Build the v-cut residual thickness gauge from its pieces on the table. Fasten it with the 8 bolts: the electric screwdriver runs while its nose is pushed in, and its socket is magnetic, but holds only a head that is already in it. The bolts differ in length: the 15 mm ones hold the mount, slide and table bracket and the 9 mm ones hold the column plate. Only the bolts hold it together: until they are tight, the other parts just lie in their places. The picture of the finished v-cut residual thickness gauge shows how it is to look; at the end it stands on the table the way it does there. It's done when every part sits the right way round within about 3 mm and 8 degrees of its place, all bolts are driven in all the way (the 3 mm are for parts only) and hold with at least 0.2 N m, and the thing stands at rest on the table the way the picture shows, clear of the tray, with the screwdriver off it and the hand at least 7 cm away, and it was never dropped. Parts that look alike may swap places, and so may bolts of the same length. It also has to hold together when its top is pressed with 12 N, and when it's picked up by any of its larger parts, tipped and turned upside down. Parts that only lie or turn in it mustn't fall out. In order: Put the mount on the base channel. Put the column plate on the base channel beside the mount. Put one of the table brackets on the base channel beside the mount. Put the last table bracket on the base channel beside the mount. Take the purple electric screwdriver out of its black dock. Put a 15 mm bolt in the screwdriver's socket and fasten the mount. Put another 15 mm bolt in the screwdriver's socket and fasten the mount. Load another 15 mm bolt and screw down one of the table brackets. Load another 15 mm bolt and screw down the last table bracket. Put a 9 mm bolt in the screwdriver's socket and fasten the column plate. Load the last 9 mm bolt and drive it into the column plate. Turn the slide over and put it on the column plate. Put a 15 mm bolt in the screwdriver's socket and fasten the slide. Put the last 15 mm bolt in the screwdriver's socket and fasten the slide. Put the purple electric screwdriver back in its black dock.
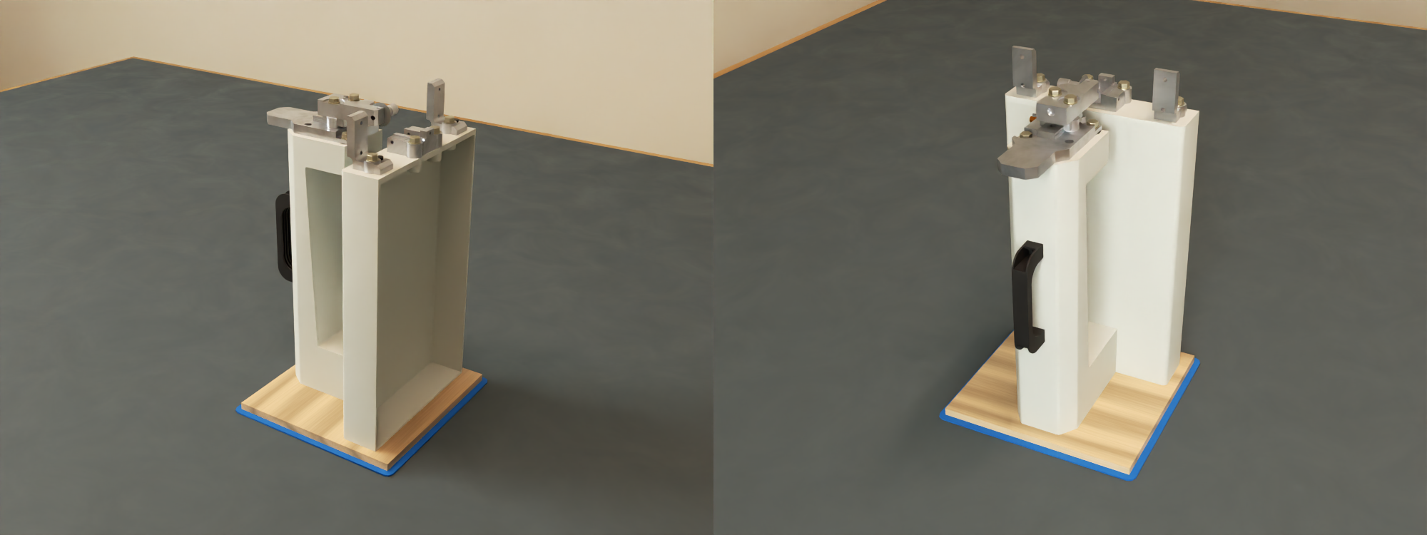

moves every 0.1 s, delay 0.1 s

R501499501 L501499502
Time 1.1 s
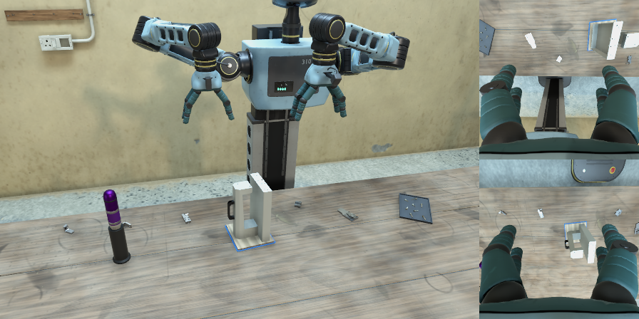C526 R478591503499600501597501523112t519434631i519566631m481566631r481434631e429542562 L555583492501600500403501477112t519566631i519434631m481434631r481566631e615551534

hold
hold
L501500501
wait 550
Rt500512500i500488500m500488500r500512500 L502499502500498500500
L504497503500495500500
Rt500511500i500489500m500489500r500511500 L509496504500490500500e508490505
Rt500510499i500490499m500490499r500510499 L515494505500483500500e514482509
Rt500511498i500490500m500490500r500510500 L522494506500476500500
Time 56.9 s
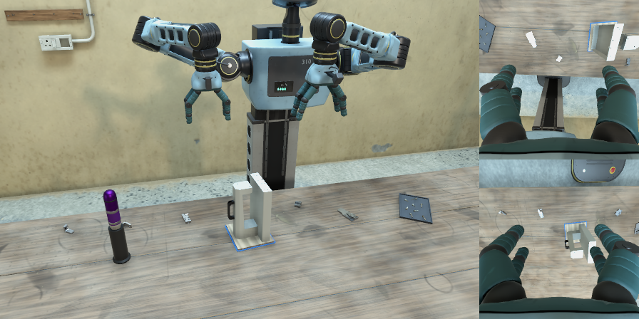C526 R478591503499600501597501523093t519446631i519555632m481555632r481445632e429542562 L556582492501600501404501472112t519566631i519434631m481434631r481566631e616551534

Rt500511493i500489495m500489495r500511495 L529494508500469500500e526486512
Rt500515485i500489488m500489488r500511488 L533497509500465500500
Rt500515483i500484483m500484483r500516483 L535500509500463500500
Rt500512486i500486484m500486484r500514484 L533502509500465500500
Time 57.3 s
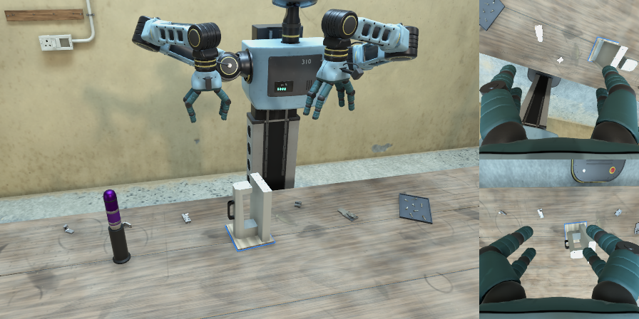C526 R478591503499600501597500523060t519464621i519540625m481540625r481460625e429542562 L566581494501600500422501438112t519566631i519434631m481434631r481566631e627545540

Rt500508491i500488488m500488488r500512488 L529505507500468500500
R500500502t500503497i500495495m500495495r500505495 L523505506500475500500
Rt500502499i500497497m500497497r500503497 L516504504501482500500
Ri500499500m500499500r500501500 L510502503501489500500
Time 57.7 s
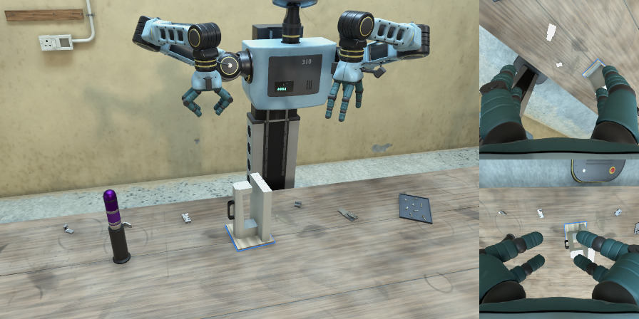C526 R478591503499600501597500523037t519474610i519527612m481527612r481473612e429542562 L574582496500600500447500415112t519566631i519434631m481434631r481566631e634545542

Rt500503499i500496499m500496499r500504499
Rt500505497i500492497m500492497r500508497
Rt500508495i500488494m500488494r500512494
Rt500498501i500501499m500501499r500499499
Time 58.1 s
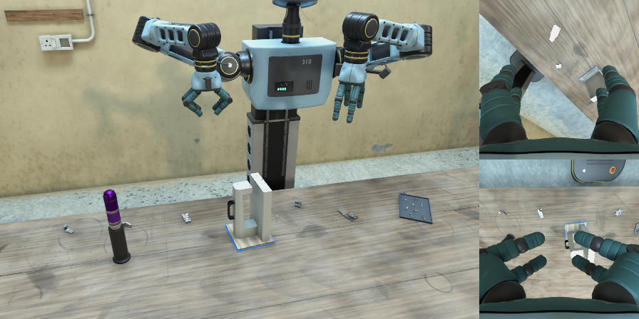C526 R478591504499600500597501523027t519478608i519522610m481522610r481478610e429542562 L577583496500600501455501411112t519566631i519434631m481434631r481566631e636545543

hold
Rt500495502i500507502m500507502r500493502
hold
R506502501500500497500
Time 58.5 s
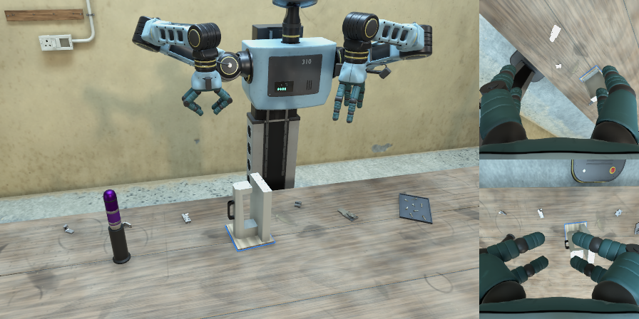C526 R478591504499600500597501523032t519476609i519524609m481524609r481476609e429542562 L577583496500600501455501411112t519566631i519434631m481434631r481566631e636545543

R515506501501500490500e497507497
R528512500503501480500e495514495
R542515499505502470500e493521492
R557515497507505461500e491530489
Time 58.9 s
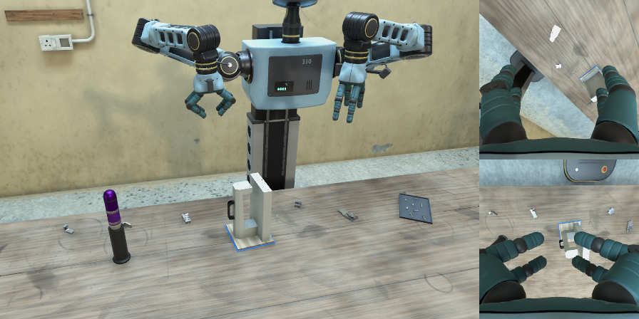C526 R482593503509600502597491523033t519475609i519525609m481525609r481475609e428544561 L577583496500600501455501411112t519566631i519434631m481434631r481566631e636545543

R570509494509508452500
R579500490512513444500
R583489483516519438500
R581480473522526436500
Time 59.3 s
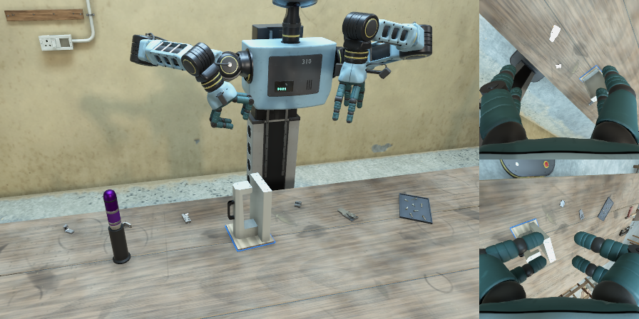C526 R505597502557582509581442512034t519475609i519525609m481525609r481475609e425557556 L577583496500600501455501411112t519566631i519434631m481434631r481566631e636545543

R574478461529533437500 L501500502
R565487450538539442500e512562473
R557508444547542451500e519562471
R554537446556542463500e527560469
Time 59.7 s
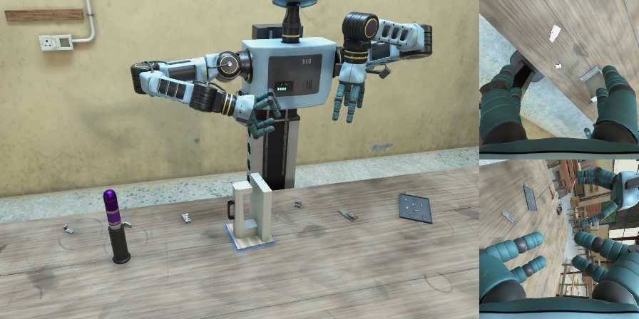C526 R535589488599513493510409460034t519475609i519525610m481525610r481475609e428582546 L577583496500600501455501411112t519566631i519434631m481434631r481566631e636545543

R553566457561539477500
R549581469558536492500e538549470
R541583481552532506500e539538471
R533582496546526518500
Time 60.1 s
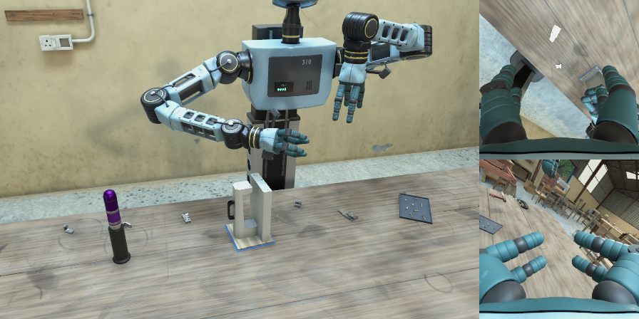C526 R552609471589507454461456419034t519475609i519525610m481525610r481475609e440600535 L577583496500600501455501411112t519566631i519434631m481434631r481566631e636545543

R527581515543519527500
R522577534539511532500e539513472
R515569550536504535500
R507559559532498536500
